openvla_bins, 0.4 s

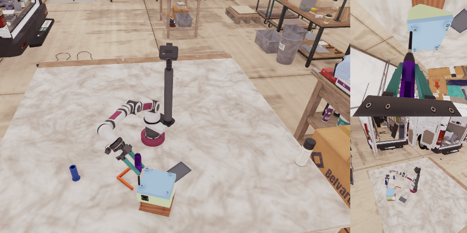R -164 243 1196, 62 75 22, 42 -56 71, 30. Camera 1292, 3 -78 -63

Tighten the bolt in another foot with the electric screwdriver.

131 127 130 128 128 128 0
